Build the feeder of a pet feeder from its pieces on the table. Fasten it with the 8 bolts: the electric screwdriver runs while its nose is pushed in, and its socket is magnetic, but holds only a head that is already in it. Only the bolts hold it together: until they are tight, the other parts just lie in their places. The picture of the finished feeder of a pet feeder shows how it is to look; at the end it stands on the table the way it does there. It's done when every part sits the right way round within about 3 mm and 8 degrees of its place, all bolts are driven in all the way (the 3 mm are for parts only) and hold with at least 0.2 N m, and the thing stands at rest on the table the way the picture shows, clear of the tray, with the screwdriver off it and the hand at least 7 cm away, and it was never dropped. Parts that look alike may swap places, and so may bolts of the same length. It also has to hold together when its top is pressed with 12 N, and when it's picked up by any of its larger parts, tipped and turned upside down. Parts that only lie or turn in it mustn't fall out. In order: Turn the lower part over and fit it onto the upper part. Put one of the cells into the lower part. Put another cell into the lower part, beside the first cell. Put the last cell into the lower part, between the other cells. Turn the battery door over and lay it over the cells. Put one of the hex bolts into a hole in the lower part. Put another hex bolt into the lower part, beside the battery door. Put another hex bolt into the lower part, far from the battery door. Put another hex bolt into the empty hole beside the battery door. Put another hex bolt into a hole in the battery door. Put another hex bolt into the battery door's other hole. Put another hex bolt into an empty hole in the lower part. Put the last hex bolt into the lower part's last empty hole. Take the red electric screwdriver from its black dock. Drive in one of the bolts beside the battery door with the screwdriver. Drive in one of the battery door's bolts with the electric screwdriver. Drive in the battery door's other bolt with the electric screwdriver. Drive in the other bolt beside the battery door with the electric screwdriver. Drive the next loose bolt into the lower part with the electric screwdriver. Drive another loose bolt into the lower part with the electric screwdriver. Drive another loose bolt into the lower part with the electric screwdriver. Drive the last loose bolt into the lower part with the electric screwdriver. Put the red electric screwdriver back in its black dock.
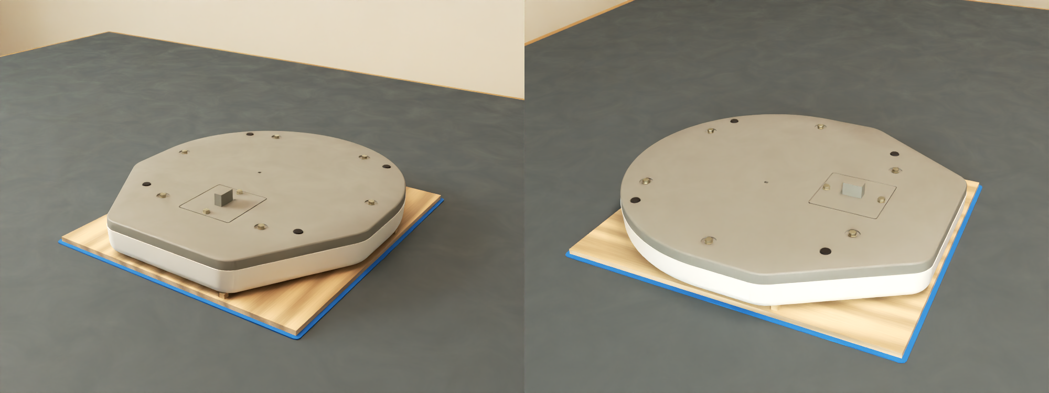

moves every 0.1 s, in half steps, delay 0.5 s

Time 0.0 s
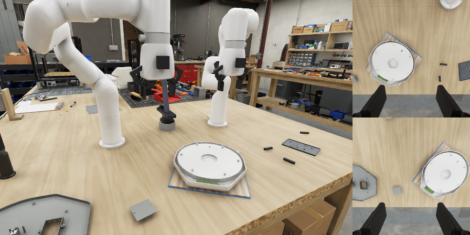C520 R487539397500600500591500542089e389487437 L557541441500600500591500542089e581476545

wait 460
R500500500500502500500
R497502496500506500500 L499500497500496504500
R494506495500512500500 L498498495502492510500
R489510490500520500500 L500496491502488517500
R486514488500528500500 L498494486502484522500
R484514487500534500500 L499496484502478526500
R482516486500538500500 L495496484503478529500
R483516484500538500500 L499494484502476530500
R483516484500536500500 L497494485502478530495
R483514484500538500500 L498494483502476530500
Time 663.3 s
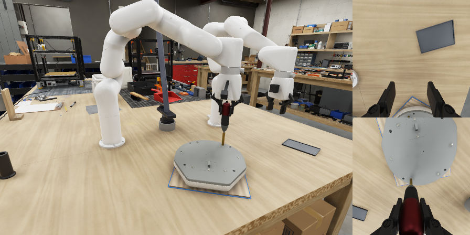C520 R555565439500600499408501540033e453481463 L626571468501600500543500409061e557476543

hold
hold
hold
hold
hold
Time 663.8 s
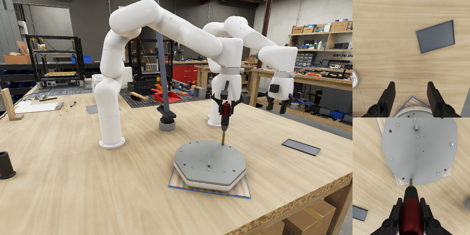C520 R555565439500600499408501540033e453481463 L626571468501600500543500409061e557476543

hold
hold
hold
hold
hold
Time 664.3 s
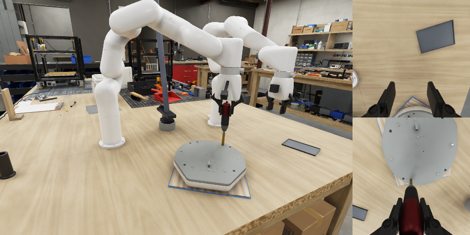C520 R555565439500600499408501540033e453481462 L626571468501600500543500409061e557476543

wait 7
R496512500
R497508501
R500504500
R500498500
R501492498
R498484499
R496472500
R478464504
R458470512
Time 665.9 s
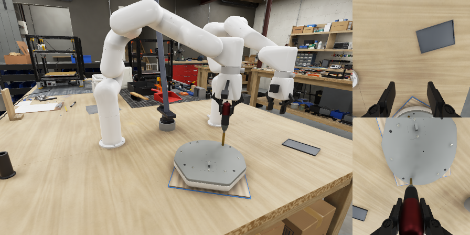C520 R556564439500600499408500540033e453482463 L626571468501600500543500409061e557476543

R432478518
R412484522
R406488520500500500500
R416488519
R439490518
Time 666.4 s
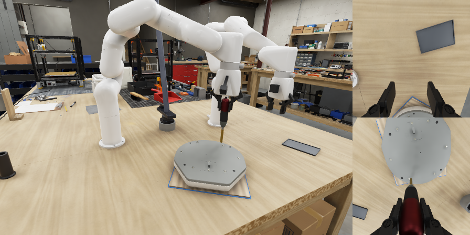C520 R552560439499600499409499540033e452481462 L626571468501600500543500409061e557476543

R462494512
R481496506
R493498501500500500500
hold
hold
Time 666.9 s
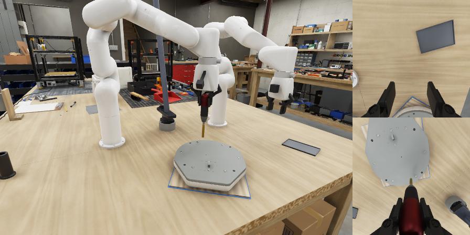C520 R531556444500600499408500540033e429475461 L626571468501600500543500409061e558476543

hold
hold
hold
hold
hold
hold
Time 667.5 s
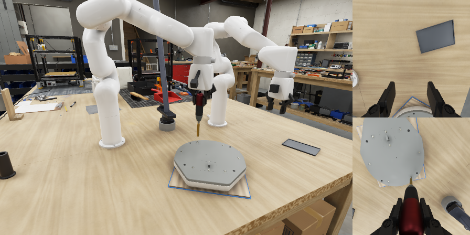C520 R528556445499600499408500540033e424475461 L626571468501600500543500409061e557476543

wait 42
R500504500
R498510499
R499520497
R499524497
R499524497
R499518497
R501510498
R497508501
R497506501
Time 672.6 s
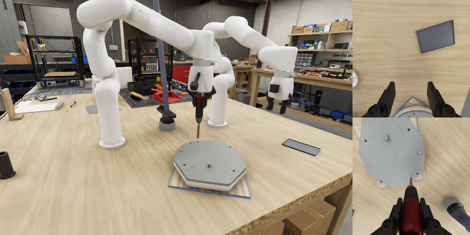C520 R528559445499600499408500540033e424475461 L626571468501600500543500409061e557476543

R497510501
R496514500
R493514501
R493514501
R495514502
